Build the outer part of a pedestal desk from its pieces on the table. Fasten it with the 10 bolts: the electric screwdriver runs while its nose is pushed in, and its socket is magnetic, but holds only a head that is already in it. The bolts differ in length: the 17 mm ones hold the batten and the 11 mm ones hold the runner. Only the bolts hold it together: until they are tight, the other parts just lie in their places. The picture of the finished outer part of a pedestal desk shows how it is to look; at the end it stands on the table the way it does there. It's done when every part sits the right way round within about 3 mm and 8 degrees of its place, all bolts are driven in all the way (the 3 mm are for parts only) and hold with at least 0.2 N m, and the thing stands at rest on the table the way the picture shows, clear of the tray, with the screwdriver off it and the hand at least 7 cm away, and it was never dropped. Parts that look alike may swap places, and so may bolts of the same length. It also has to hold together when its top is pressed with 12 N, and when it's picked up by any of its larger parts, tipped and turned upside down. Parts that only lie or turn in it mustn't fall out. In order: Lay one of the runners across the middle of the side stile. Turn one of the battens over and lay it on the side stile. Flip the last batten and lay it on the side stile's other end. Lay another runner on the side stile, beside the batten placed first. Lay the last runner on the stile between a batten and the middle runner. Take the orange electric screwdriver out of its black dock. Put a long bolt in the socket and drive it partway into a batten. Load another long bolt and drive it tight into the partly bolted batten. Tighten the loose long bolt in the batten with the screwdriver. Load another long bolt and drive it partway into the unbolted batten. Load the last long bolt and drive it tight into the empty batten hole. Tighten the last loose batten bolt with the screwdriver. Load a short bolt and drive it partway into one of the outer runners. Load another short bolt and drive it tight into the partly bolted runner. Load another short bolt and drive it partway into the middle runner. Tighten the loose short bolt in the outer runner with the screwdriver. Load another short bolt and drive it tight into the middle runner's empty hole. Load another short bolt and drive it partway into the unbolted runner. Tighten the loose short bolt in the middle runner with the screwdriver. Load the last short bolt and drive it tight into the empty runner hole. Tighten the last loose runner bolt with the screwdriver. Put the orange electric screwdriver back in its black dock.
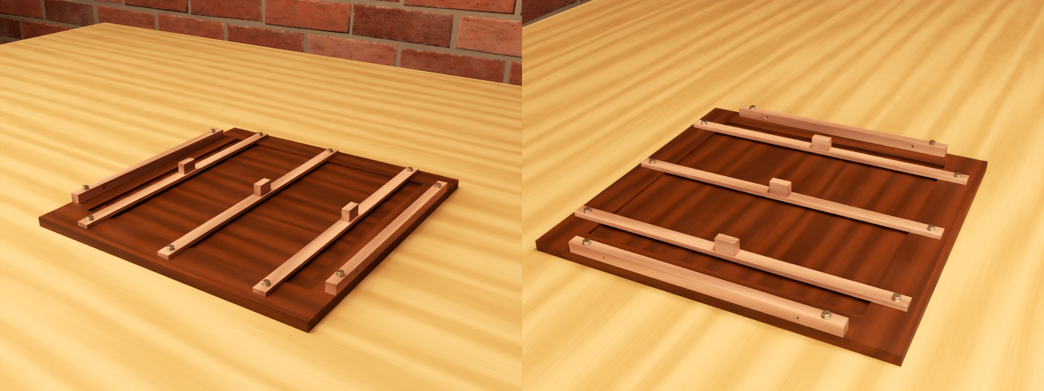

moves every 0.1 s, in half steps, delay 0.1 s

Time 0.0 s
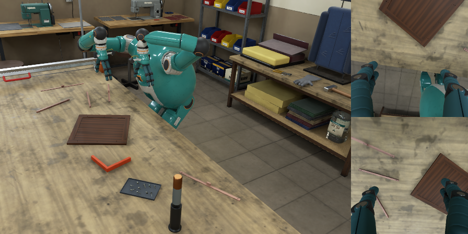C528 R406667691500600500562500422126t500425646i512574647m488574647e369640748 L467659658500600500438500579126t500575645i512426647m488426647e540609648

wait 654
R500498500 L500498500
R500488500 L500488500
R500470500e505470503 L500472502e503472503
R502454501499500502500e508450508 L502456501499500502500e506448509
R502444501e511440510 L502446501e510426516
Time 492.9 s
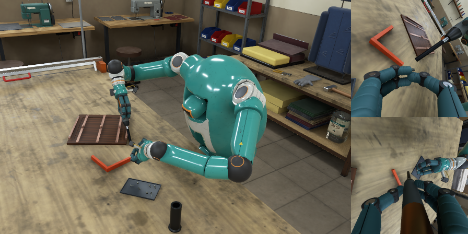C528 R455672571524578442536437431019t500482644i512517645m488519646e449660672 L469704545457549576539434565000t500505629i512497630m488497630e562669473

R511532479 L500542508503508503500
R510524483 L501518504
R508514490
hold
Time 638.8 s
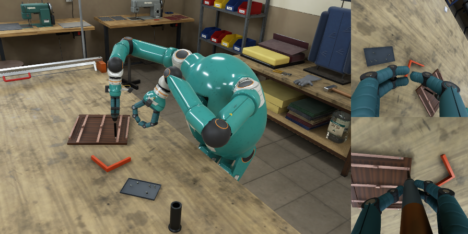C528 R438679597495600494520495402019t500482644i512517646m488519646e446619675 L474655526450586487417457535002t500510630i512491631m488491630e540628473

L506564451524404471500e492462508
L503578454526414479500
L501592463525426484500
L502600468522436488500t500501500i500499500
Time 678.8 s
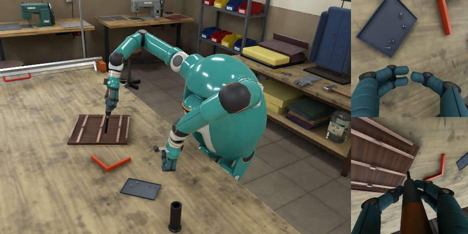C528 R428676614484593468543478412019t500482644i512517646m488519646e467607701 L496706524479596518466475591005t500512629i512490630m488490630e544599476

R493502603516552488500 L406540470488484478500
R495496604513552486500 L409534473492486485500
R503496602511550487500 L434528482493490489500
R511496600509550487500e553444497 L456520490494494493500
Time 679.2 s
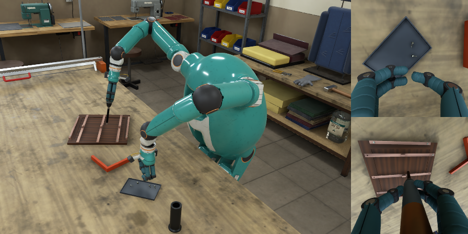C528 R427677634483597484508485401019t500482644i512517646m488519646e476595702 L478713518492599510453488587006t500512629i512489630m488489631e531607482

R517496603509548485500 L479508497498496499500
R520496598507544486500 L494502500
R520498581505538488500
R520504563504530491500
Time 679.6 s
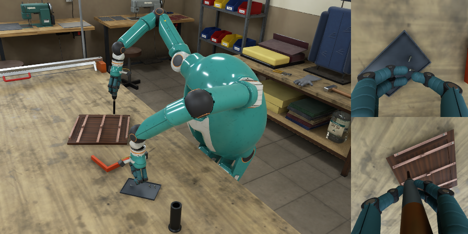C528 R430676657489599495471492405019t500482644i512517646m488519646e488583702 L472716517495600508450491586006t500512629i512489630m488489631e527611485

R512508540502518493500
R505510519501508498500
R501508506
R502502501502500500500
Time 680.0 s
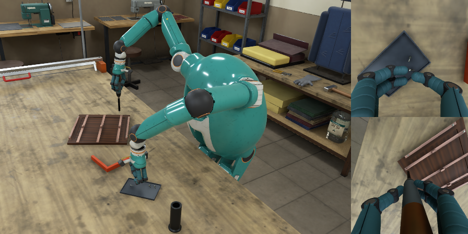C528 R433678666493600498456495410019t500482644i512517646m488519646e491581701 L472716517495600508450491586006t500512629i512489630m488489631e527611485

hold
hold
hold
hold
hold
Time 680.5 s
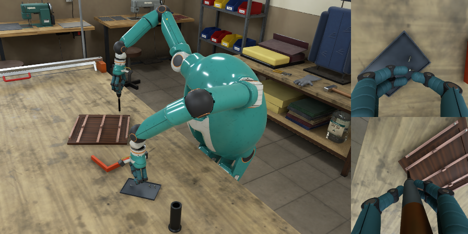C528 R433679666494600498456496410019t500482644i512517646m488519646e491581701 L472716517495600508450491586006t500512629i512489630m488489631e527611485

hold
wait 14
Rm500476489
hold
R500500500
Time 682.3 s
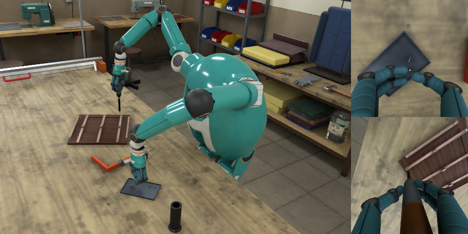C528 R433679666494600498456496410019t500482644i512517646m488519646e491581701 L472716517495600508450491586006t500512629i512489630m488489631e527611485

R508508500
R518516498
R516518498
R508514500
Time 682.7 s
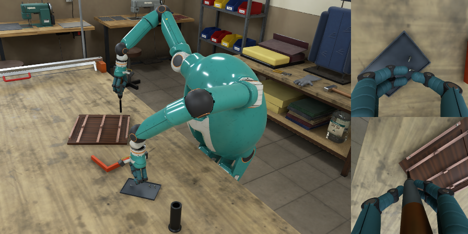C528 R436682666494600498456496410019t500482644i512517646m488519646e491580701 L472716517495600508450491586006t500512629i512489630m488489631e527611485

hold
hold
R500498500
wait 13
R500498498
R497498495
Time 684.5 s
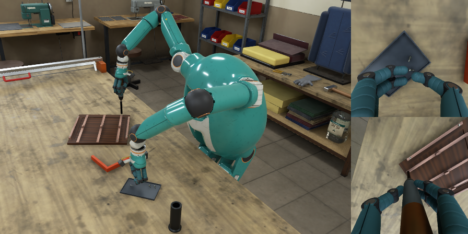C528 R436683666494600498456496410019t500482644i512517646m488519646e490581701 L472716517495600508450491586006t500512629i512489630m488489631e527611485

R497500495
hold
R502502500
R502502500
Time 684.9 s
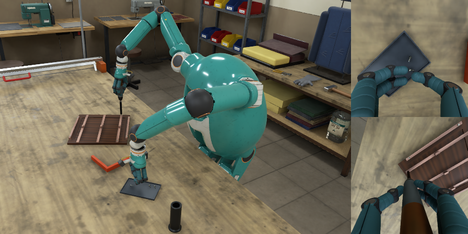C528 R435683666493600498456496410019t500482644i512517646m488519646e489581701 L472716517495600508450491586006t500512629i512489630m488489631e527611485

R502502500
hold
hold
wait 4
R500502500
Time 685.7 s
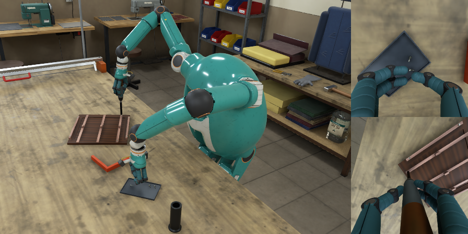C528 R436684666494600498456496410019t500482644i512517646m488519646e489581701 L472716517495600508450491586006t500512629i512489630m488489631e527611485

R502504500
R502506500
R502504500
hold
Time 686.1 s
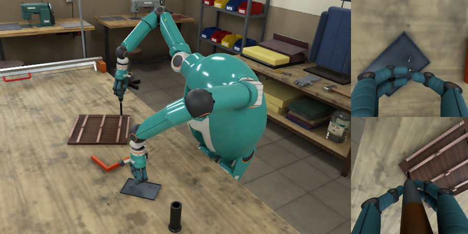C528 R436685666493600498456496410019t500482643i512517646m488519646e489582701 L472716517495600508450491586006t500512629i512489630m488489631e527611485

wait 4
Rt500528486
R496500499
R493500498
hold
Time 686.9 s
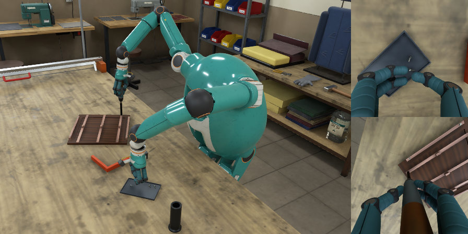C528 R435685665494600498456496410019t500482644i512517646m488519646e488582701 L472716517495600508450491586006t500512629i512489630m488489631e527611485

R502500500
R504500501
R503500505
R499500504
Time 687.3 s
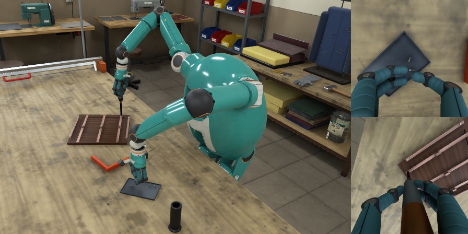C528 R436685665494600499456496410019t500482644i512517646m488519646e488582701 L472716517495600508450491586006t500512629i512489630m488489631e527611485

R496500501
R496498499
R497500497
R499500496
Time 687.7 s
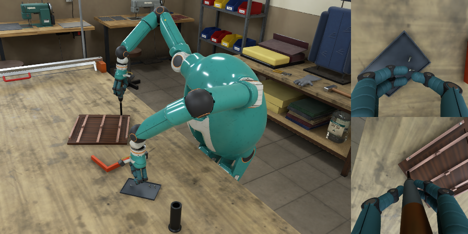C528 R435685666494600498456496410019t500482644i512517646m488519646e488582701 L472716517495600508450491586006t500512629i512489630m488489631e527611485

R504500499
hold
R500500502
hold
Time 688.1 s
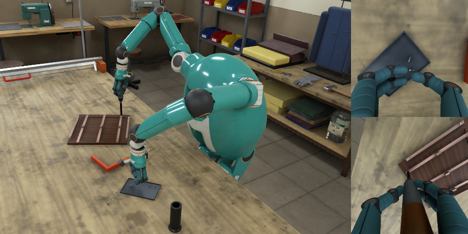C528 R436685665494600499456496410019t500482644i512517646m488519646e488582701 L472716517495600508450491586006t500512629i512489630m488489631e527611485

hold
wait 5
R502500500
R502500501
R500500506
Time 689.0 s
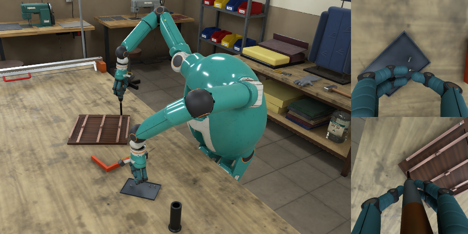C528 R436685666494600498456496410019t500482644i512517646m488519646e489582701 L472716517495600508450491586006t500512629i512489630m488489631e527611485

R497498505
R494500500
R495500497
R501500496
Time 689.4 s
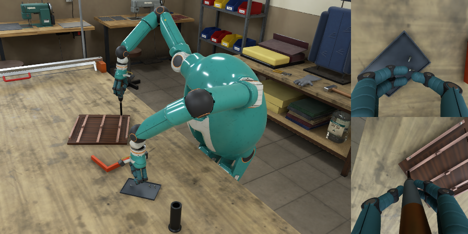C528 R435685666494600498456496410019t500482644i512517646m488519646e488582701 L472716517495600508450491586006t500512629i512489630m488489631e527611485

hold
R504500499
R502500501
R501500504
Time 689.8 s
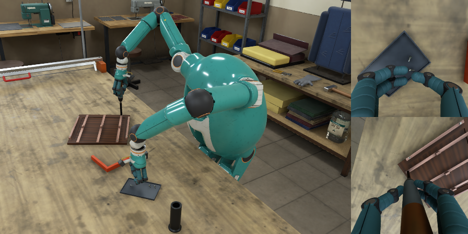C528 R435685666494600498456496410019t500482644i512517646m488519646e489582701 L472716517495600508450491586006t500512629i512489630m488489631e527611485

hold
R498500500
hold
R500500498
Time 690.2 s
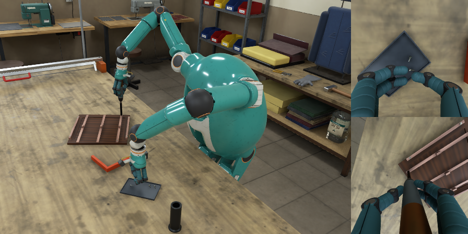C528 R435685666494600498456496410019t500482644i512517646m488519646e489582701 L472716517495600508450491586006t500512629i512489630m488489631e527611485

hold
hold
hold
hold
hold
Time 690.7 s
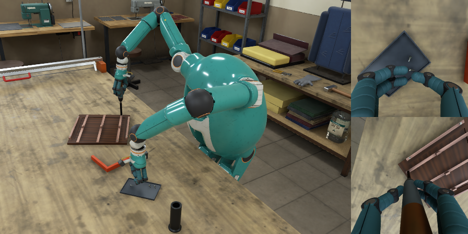C528 R435685666494600498456496410019t500482644i512517646m488519646e489582701 L472716517495600508450491586006t500512629i512489630m488489631e527611485

R499500502
R497500505
R496500501
R499500494
R503500495
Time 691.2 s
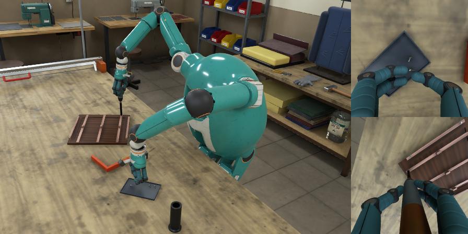C528 R435685666494600498456496410019t500482644i512517646m488519646e488582701 L472716517495600508450491586006t500512629i512489630m488489631e527611485

R505500497
R504500501
R501498504
R499500504
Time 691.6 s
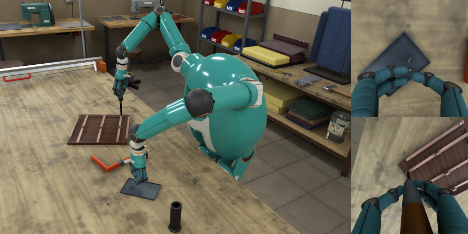C528 R436685666494600499456496410019t500482644i512517646m488519646e489582701 L472716517495600508450491586006t500512629i512489630m488489631e527611485

R497500503
R496500499
R497500497
hold
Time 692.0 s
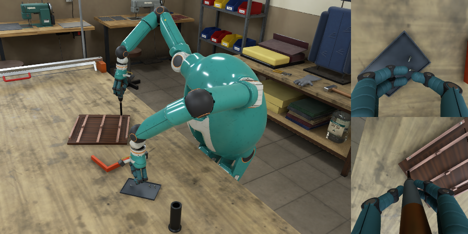C528 R435685666494600498456496410019t500482644i512517646m488519646e488582701 L472716517495600508450491586006t500512629i512489630m488489631e527611485

R502500500
hold
hold
hold
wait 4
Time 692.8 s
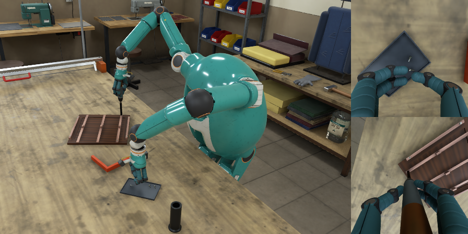C528 R435685666494600498456496410019t500482644i512517646m488519646e488582701 L472716517495600508450491586006t500512629i512489630m488489631e527611485

hold
R500504500
R500508500i500479491
R500514500
R500516500
R500516500
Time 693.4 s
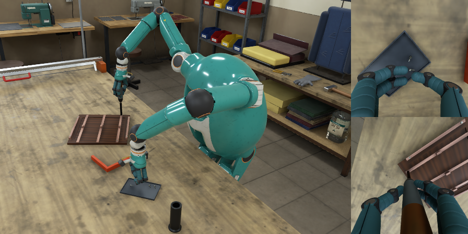C528 R435686666493600498456496410019t500482644i512517646m488519646e488582701 L473716517495600508450491586006t500512629i512489630m488489631e527611485

R502516501
R502518501
R500520502
Ri500478490m500477490
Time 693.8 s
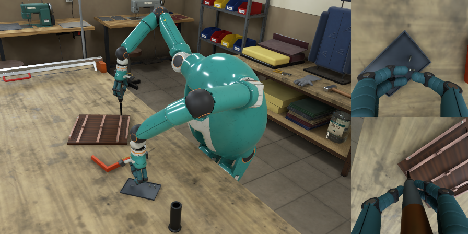C528 R435686666493600499456496410019t500482643i512517645m488519645e487583701 L473716517495600508450491586006t500512629i512489630m488489631e527611485

L498500500
hold
hold
hold
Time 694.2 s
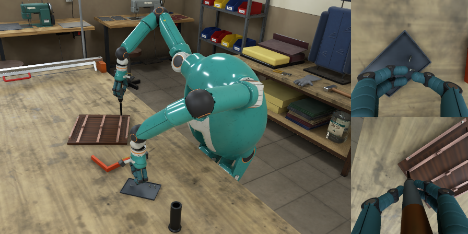C528 R435686666493600499456496410019t500482643i512516645m488519645e487583701 L473716517495600508450491586006t500512629i512489630m488489631e527611485

R502520501
hold
R500522502 Le508516490
Le517534477
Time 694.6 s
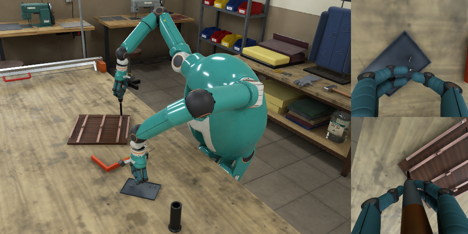C528 R435686666493600499456496410019t500482643i512516645m488519645e487583701 L473716517495600508450491586006t500512629i512489630m488489631e527612484

Rm500477491 Le520544472
Le520548474
Le521550478
Le520550483
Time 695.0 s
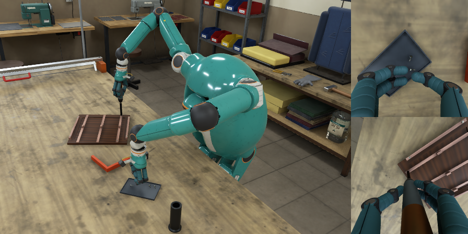C528 R435687666493600499456496410019t500482643i512516645m488519645e487583701 L473716517495600508450491586006t500512629i512489630m488489631e532622478

Le519552485
R502522501 Le517554487
Le516550492
hold
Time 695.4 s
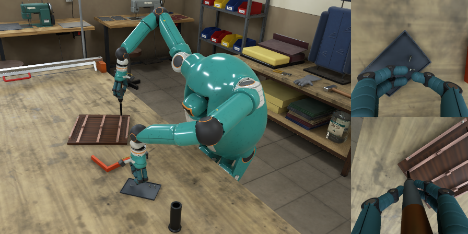C528 R435687666493600499456496410019t500482643i512516645m488519645e487583701 L473716517495600508450491586006t500512629i512489630m488489631e536634476

hold
hold
R500522502
L498500500
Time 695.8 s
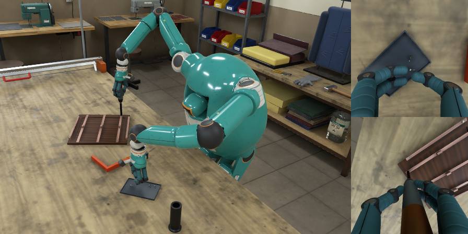C528 R435687666493600499456496410019t500482643i512516645m488519645e487583701 L473716517495600508450491586006t500512629i512489630m488489631e536634476

hold
hold
R502522501
hold
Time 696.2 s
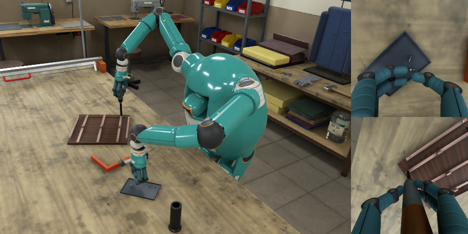C528 R435687666493600499456496410019t500482643i512516645m488519645e487583701 L473716517495600508450491586006t500512629i512489630m488489631e536634476

hold
R500522502
hold
hold
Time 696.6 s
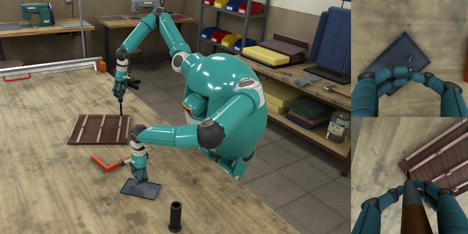C528 R435687666493600499456496410019t500482643i512516645m488519645e487583701 L473716517495600508450491586006t500512629i512489630m488489631e536634476

hold
hold
R502522501
hold
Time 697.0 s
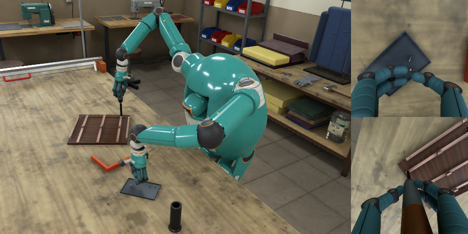C528 R435687666493600499456496410019t500482643i512516645m488519645e487583701 L473716517495600508450491586006t500512629i512489630m488489631e536634476

R500522502
hold
hold
hold
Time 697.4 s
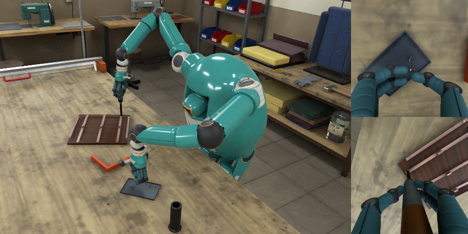C528 R435687666493600499456496410019t500482643i512517645m488519645e487583701 L473716517495600508450491586006t500512629i512489630m488489631e536634476

hold
hold
hold
hold
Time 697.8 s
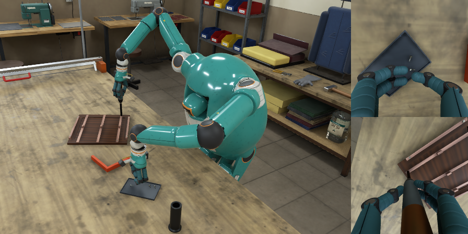C528 R435687666493600499456496410019t500482643i512517645m488519645e487583701 L473716517495600508450491586006t500512629i512489630m488489631e536634476

hold
hold
hold
L496502501497500497500
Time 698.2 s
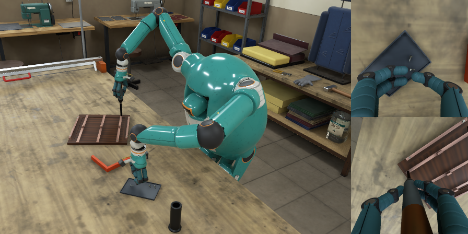C528 R435687666493600499456496410019t500482643i512517645m488519645e487583701 L473716517495600508450491586006t500512629i512489630m488489631e536634476

L494506501494500493500
L490508500494500491500
L488508501494500491500
L487510499494498491500
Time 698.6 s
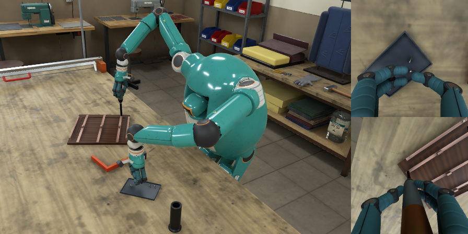C528 R435687666493600499456496410019t500482643i512517645m488519645e487583701 L472717516501600504450497586006t500512629i512489630m488489631e532635479

L489510499494498491500
L490510500491500490500
L490510500491500490500
L490510502494500491500
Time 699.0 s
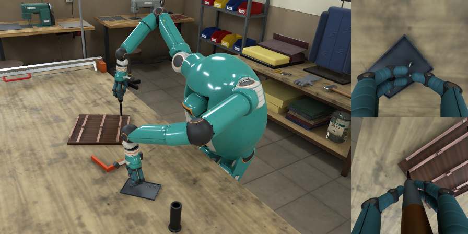C528 R435687666493600499456496410019t500482643i512517645m488519645e487583701 L470719516507600499449504586006t500512629i512489630m488489631e528635482

L492510502494500493500
L496510501
L498510500
L498512499
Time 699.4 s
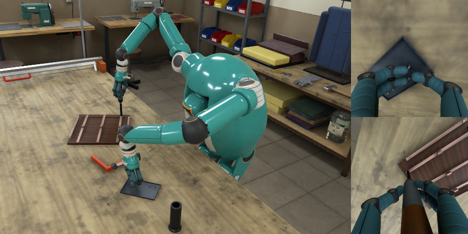C528 R435687666493600499456496410019t500482643i512517645m488519645e487583701 L469721516511599496449509586006t500512629i512489630m488489631e525637486

L498510499
L498508500
L498506500
L498506500
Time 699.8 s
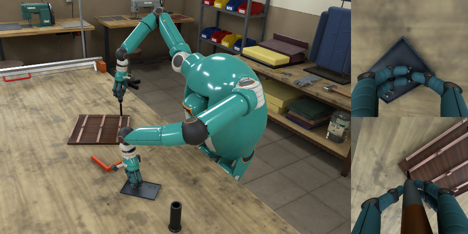C528 R435687666493600499456496410019t500482643i512517645m488519645e487583701 L469723516511599496449509586006t500512629i512489630m488489631e524638486

L498506500
L498506500
L498506500
L498508500
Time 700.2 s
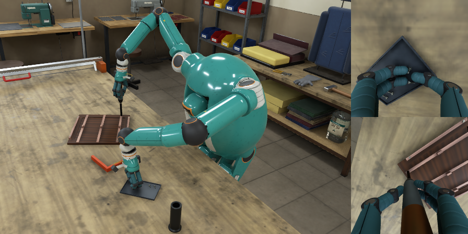C528 R435687666493600499456496410019t500482643i512517645m488519645e487583701 L469723516510599496449509586006t500512628i512489630m488489631e524638486

L498500500t500501501
Lt500501502i500500501
Lt500501502
hold
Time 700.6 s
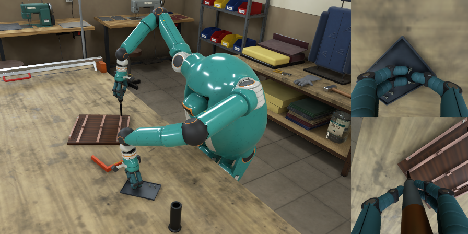C528 R435687666493600499456496410019t500482643i512517645m488519645e487583701 L469723516511599496449509586006t500512629i512489631m488489631e524638486

hold
hold
hold
hold
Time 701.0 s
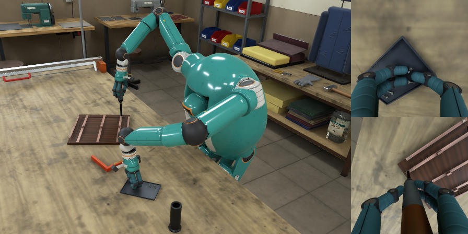C528 R435687666493600499456496410019t500482643i512517645m488519645e487583701 L469723516510599496449509586006t500512629i512489631m488489631e524638486

Lt500497501i500504500m500504500
Lt500495500i500505500m500505500
L498504500i500505500m500505500
Lt500496500i500504500m500504500
